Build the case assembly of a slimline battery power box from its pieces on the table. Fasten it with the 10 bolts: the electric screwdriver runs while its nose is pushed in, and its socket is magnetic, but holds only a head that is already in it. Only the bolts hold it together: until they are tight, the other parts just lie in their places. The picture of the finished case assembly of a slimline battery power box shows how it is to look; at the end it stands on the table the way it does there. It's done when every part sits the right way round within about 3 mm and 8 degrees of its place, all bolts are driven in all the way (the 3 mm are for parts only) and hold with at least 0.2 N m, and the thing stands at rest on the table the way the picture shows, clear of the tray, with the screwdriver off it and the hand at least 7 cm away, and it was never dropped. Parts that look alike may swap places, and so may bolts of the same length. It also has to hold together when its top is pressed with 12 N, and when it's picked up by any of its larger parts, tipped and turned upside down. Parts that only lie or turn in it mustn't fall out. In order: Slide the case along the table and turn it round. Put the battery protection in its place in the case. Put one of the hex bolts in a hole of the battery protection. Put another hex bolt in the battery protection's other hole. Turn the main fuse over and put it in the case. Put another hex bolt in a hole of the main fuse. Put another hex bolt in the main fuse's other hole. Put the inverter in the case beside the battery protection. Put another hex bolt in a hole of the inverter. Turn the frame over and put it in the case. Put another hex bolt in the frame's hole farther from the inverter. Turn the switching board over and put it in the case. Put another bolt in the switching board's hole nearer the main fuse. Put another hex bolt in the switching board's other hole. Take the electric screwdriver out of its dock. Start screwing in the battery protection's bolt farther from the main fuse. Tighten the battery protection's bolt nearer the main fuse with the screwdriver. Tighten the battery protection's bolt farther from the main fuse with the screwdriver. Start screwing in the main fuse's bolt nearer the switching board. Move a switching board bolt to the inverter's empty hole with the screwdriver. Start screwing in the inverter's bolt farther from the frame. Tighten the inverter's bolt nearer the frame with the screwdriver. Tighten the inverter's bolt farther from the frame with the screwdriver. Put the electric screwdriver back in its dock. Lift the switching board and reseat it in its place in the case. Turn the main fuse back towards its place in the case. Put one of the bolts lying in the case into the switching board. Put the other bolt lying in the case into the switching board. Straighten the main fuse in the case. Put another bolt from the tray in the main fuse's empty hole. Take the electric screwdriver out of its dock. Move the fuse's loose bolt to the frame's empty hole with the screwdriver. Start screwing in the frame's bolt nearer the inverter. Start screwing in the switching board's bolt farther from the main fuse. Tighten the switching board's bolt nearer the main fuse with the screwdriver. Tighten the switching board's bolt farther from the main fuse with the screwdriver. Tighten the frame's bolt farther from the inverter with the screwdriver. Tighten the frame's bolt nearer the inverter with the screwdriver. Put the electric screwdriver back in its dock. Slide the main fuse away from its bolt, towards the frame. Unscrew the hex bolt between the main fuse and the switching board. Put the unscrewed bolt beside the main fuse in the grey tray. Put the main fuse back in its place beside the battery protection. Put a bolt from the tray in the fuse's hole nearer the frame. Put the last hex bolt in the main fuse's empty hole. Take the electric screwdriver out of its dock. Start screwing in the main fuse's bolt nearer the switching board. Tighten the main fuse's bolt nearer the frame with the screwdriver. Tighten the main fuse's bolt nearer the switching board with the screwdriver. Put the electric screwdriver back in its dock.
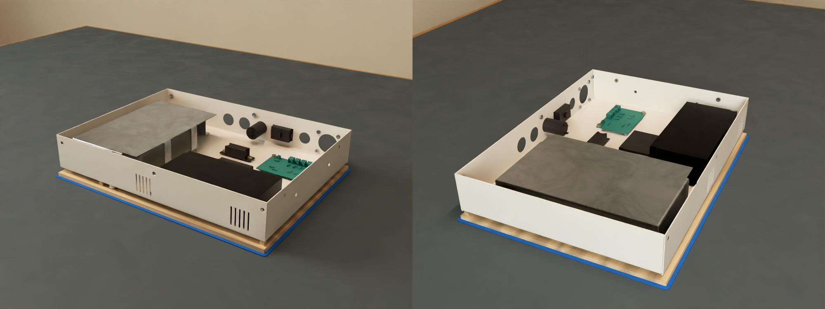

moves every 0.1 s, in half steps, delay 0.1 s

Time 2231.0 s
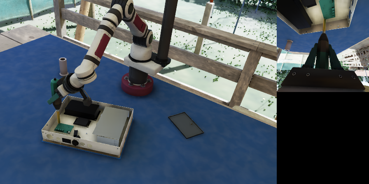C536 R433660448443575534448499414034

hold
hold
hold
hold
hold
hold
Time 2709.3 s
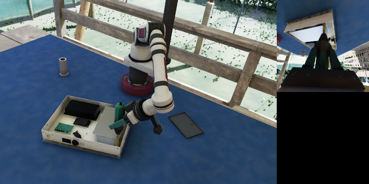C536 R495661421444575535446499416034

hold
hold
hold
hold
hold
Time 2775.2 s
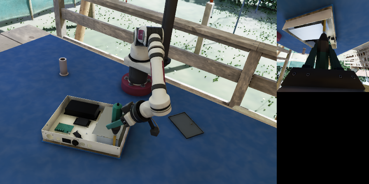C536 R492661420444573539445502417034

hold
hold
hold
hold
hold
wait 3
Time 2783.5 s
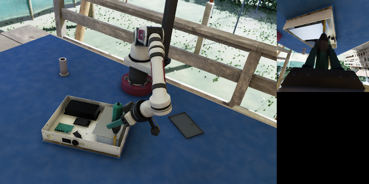C536 R493660420444573539445502417034

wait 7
R500500500
hold
R500500500
R500500500
hold
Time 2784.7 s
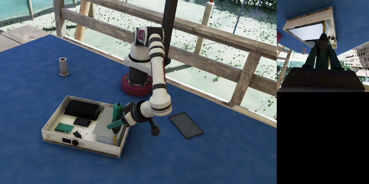C536 R493660420444573539445502417034

R501500498
hold
hold
hold
hold
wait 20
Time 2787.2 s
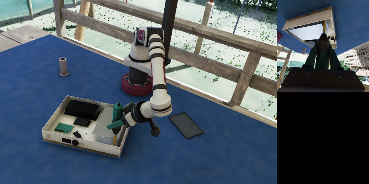C536 R493661420443573539445502417034

hold
hold
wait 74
R500496500
R500492500
R498490499
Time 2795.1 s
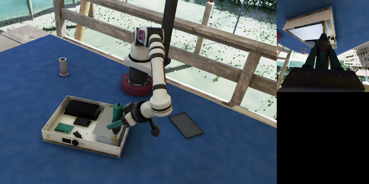C536 R493661420443573539445502417034

R498488499
R493488503496500499500
R489488505492500497500
hold
hold
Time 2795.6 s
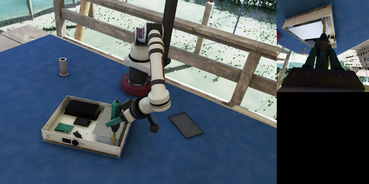C536 R491658420444575537445500417034

hold
hold
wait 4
R496496499
R484488501
R474484501
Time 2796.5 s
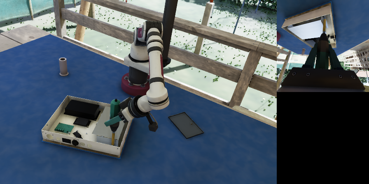C536 R490657420445575536445500417034

R473488503499498502500
R479492502
R487494501
hold
hold
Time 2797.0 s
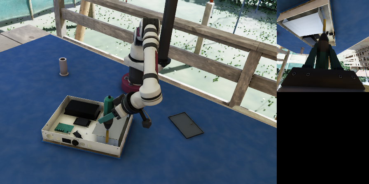C536 R485655421444575536445499416034

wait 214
R503500500
R510502497
R518504496
R521506495
R521508495
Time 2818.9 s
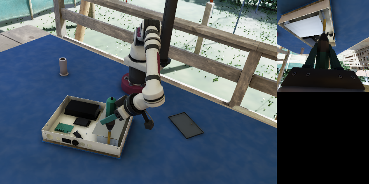C536 R488656420444575536446499416034

R512516497
R504522498
R501518498
R503510500
R502504501
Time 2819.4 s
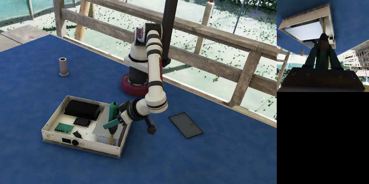C536 R490661420444575536446499416034

hold
hold
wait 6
R503500500
hold
R502498501
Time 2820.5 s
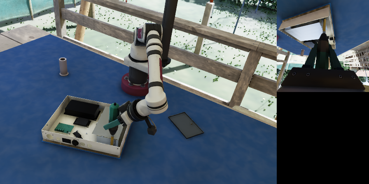C536 R490662420444575536446499416034

hold
R503498500
R503498500
R503498500
R502498501
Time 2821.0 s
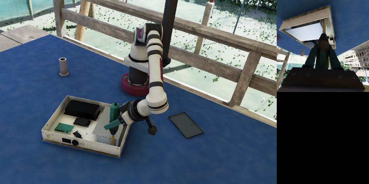C536 R490661420444575536446499416034

R502498501501500498500
hold
R502498501
hold
hold
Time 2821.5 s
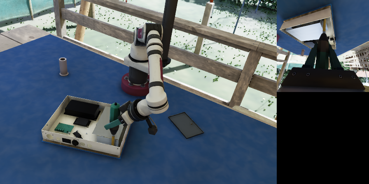C536 R491661420444575536446500416034

hold
hold
hold
hold
hold
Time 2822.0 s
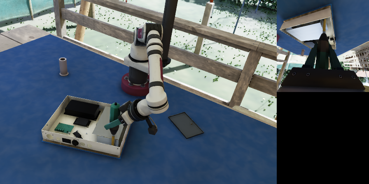C536 R491661420444575536446500416034

R497498498
R497494498
R500488500
R502488501
hold
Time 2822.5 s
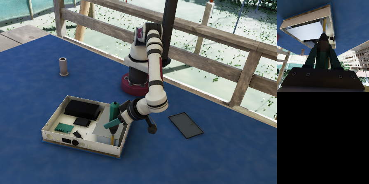C536 R490660420444575536446500416034

hold
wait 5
R496492499
R486480502
R480476503
R479482505
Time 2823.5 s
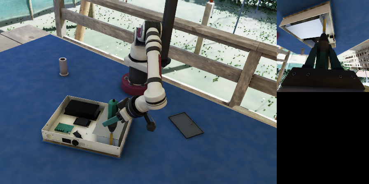C536 R488657420445575536446500416034

R482490504
R490494503
hold
hold
hold
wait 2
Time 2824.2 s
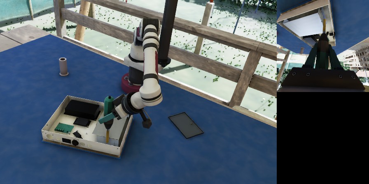C536 R485656421444575536446500416034

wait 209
R503498500
R511500495503502502500
R517504493504502505500
R520504492504500505500
R522504494504500505500
R523504492506500505500
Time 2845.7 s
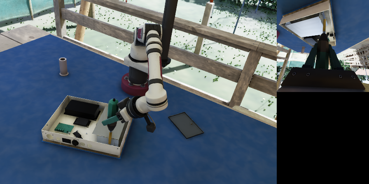C536 R489656420442572538445500417034

R520502492506500505500
R519502494504500505500
R518504496502500504500
R511508498
R506508502
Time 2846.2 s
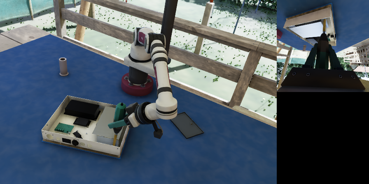C536 R494658418440568541445501417034

R503508502
R502506501
hold
hold
hold
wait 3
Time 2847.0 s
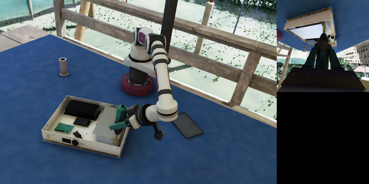C536 R495660418440568541445501417034

hold
hold
hold
R502500501
hold
hold
hold
hold
R500498500
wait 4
R499498502
hold
hold
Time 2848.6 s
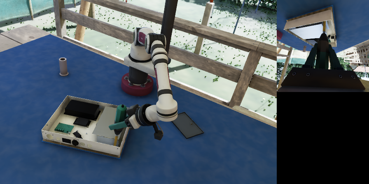C536 R495660419440568541445501417034

hold
hold
hold
hold
hold
hold
hold
hold
hold
hold
hold
hold
hold
hold
hold
hold
R502498501
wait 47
R500502500
R500508500
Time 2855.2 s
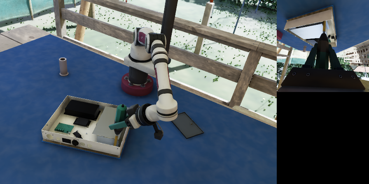C536 R495660419440568541445501417034

R499510502
hold
hold
R499498502
R500496500
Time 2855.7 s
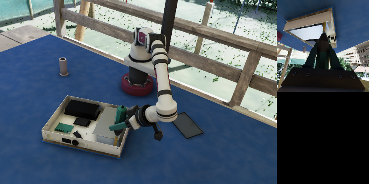C536 R495661419440569541445501417034

hold
hold
R499498502
hold
hold
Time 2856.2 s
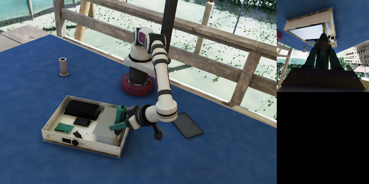C536 R495661419440569541445501417034

hold
hold
hold
hold
hold
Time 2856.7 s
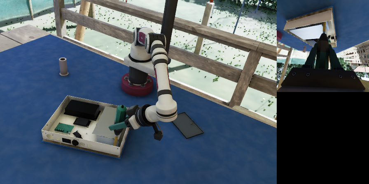C536 R495661419440568541445501417034

hold
hold
hold
hold
hold
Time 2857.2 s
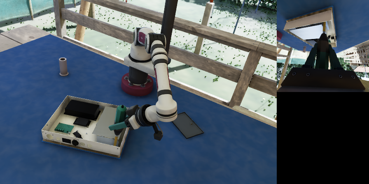C536 R495661419440568541445501417034

hold
hold
hold
hold
hold
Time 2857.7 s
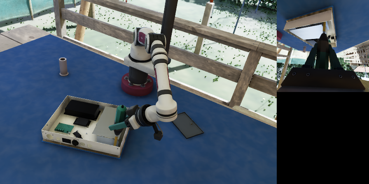C536 R495661419440568541445501417034

hold
hold
hold
hold
hold
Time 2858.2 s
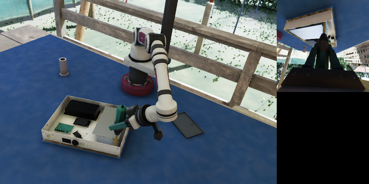C536 R495661419440568541445501417034

hold
hold
hold
hold
hold
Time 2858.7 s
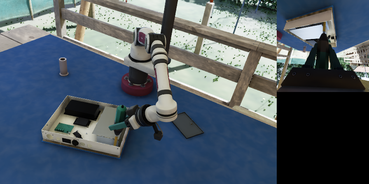C536 R495661419440568541445501417034

hold
hold
hold
hold
hold
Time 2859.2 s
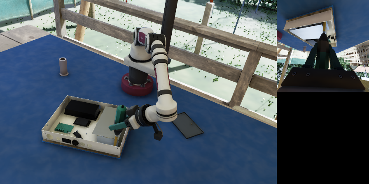C536 R495661419440568541445501417034

hold
hold
hold
hold
hold
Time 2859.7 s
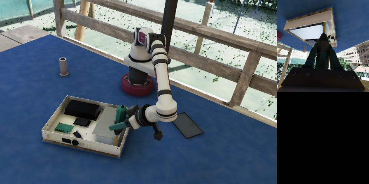C536 R495661419440568541445501417034

hold
hold
hold
hold
hold
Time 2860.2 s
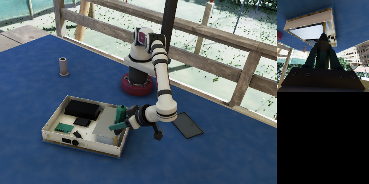C536 R495661419440568541445501417034

hold
hold
hold
hold
R498500503500500497500
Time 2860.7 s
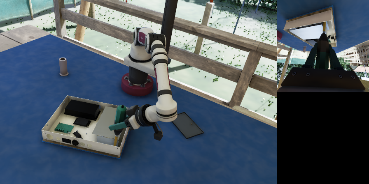C536 R495661419440568541445501417034

R494500505497500493500
R493500507496500492500
R493500507497500493500
R494500505496502495500
R494500505498502496500
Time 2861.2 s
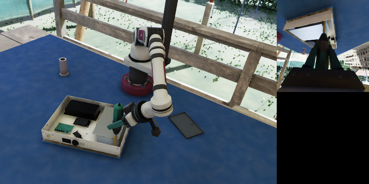C536 R493661420444573539445501417034

R496500502500500497500
R499500502
hold
hold
hold
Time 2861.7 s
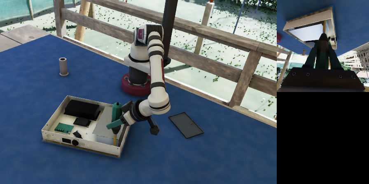C536 R492661420445575538444501417034

hold
hold
hold
hold
hold
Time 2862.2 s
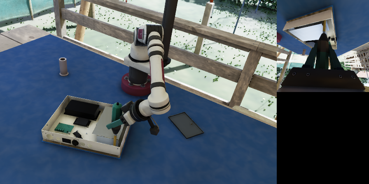C536 R492661420445575538444501417034

hold
hold
hold
hold
hold
hold
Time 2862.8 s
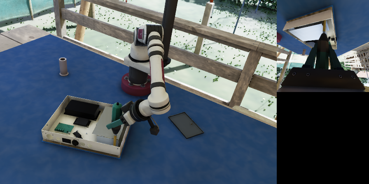C536 R492661420445575538444501417034

hold
hold
hold
hold
hold
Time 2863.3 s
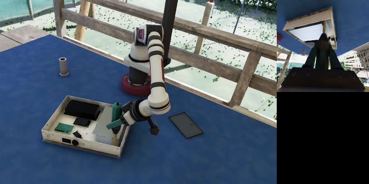C536 R492661420445575538444501417034

hold
hold
hold
hold
hold
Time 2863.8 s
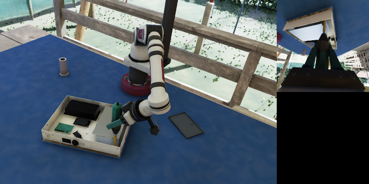C536 R492661420445575538444501417034

hold
hold
hold
hold
hold
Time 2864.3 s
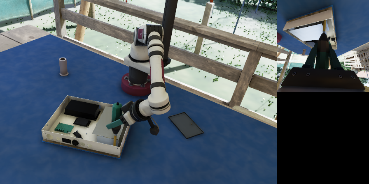C536 R492661420445575538444501417034

hold
hold
hold
hold
hold
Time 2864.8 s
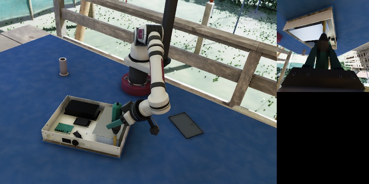C536 R492661420445575538444501417034

hold
hold
hold
hold
hold
